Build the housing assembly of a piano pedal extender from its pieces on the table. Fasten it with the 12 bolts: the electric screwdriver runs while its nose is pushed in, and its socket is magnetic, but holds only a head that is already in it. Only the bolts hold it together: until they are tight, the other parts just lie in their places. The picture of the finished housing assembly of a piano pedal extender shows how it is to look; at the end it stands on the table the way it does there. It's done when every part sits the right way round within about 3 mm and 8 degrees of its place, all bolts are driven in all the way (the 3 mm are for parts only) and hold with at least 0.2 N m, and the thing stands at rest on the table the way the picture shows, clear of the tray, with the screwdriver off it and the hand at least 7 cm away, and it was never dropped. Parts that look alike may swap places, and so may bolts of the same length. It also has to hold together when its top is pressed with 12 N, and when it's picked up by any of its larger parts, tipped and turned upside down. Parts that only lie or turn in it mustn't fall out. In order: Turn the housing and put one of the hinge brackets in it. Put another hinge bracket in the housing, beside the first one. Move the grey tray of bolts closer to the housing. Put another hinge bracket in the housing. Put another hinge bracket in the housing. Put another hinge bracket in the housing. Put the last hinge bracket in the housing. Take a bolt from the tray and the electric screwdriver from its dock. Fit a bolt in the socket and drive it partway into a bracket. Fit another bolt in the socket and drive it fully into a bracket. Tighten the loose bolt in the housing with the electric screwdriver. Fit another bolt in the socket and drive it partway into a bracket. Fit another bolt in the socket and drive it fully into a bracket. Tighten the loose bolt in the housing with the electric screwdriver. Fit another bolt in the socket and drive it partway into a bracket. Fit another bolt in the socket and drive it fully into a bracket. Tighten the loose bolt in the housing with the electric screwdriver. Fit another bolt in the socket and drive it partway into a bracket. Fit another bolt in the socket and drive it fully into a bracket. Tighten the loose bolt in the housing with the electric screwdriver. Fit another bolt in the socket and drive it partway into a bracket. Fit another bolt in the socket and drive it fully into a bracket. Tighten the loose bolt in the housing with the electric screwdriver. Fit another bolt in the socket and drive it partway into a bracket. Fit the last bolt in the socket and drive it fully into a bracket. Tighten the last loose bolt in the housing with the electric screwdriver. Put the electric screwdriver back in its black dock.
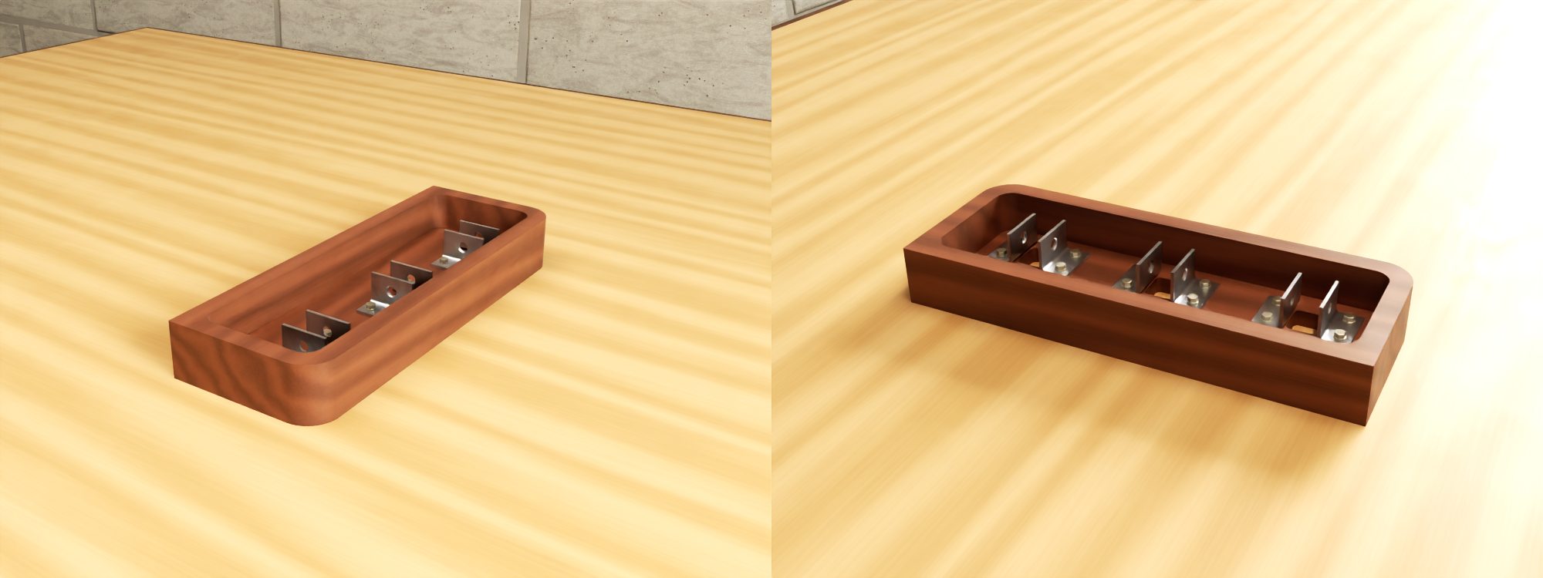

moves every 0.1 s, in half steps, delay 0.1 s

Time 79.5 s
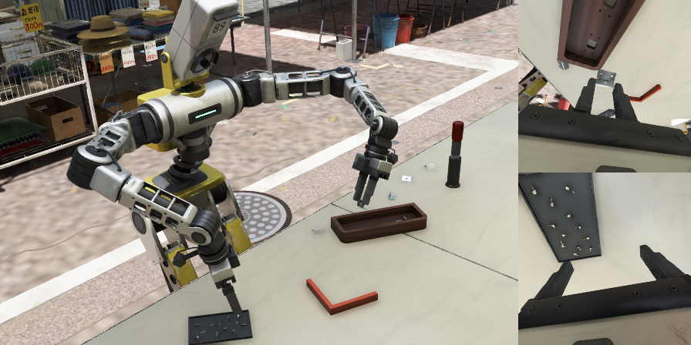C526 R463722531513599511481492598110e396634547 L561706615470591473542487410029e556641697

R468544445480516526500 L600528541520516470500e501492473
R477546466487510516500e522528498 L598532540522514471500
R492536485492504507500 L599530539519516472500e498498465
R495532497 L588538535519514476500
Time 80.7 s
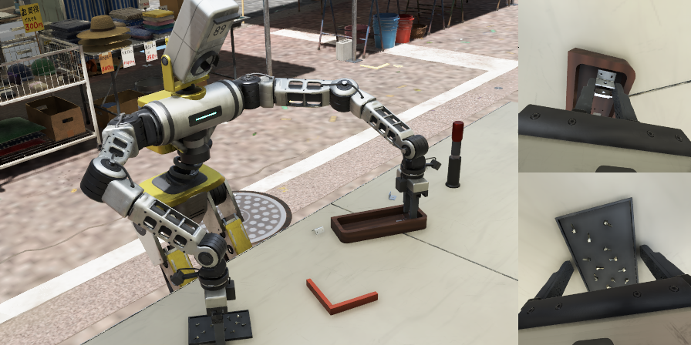C526 R458734523500600500490500599110e400642546 L596726628500600500522500402029e555648682

L500504500
hold
hold
hold
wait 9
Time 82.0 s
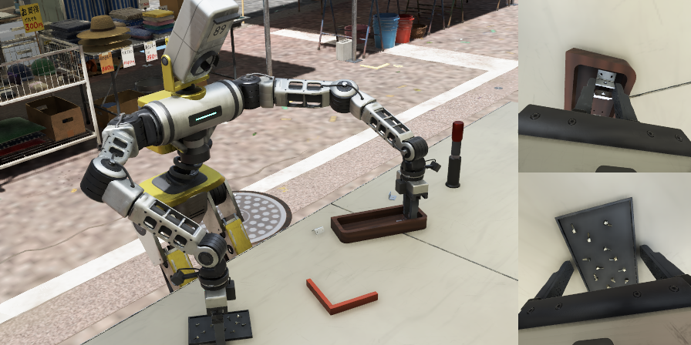C526 R458734523500600500490500599110e400642546 L596727628500600500522500402029e554648682

R500500500500500500479
L499502497
L500504496
L500504496
hold
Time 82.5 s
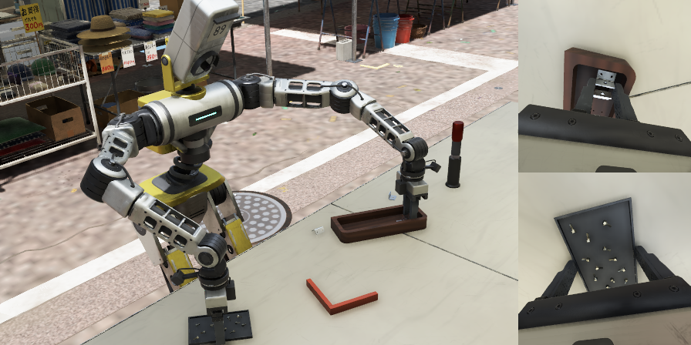C526 R458734523500600500490500599096e400642546 L596728627500600500522500402029e554649681

R501500498500500500491
hold
hold
hold
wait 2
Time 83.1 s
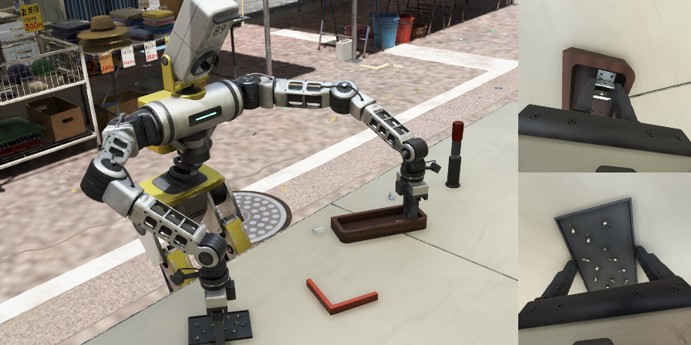C526 R458734523500600500490500599096e400642546 L596728627500600500522500402029e554649681

hold
hold
hold
hold
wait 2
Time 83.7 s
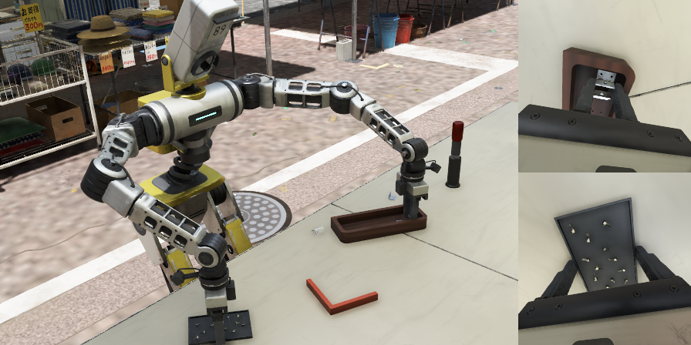C526 R458734523500600500490500599096e400642546 L596728627500600500522500402029e554649681

hold
hold
hold
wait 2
L500500500500500500504
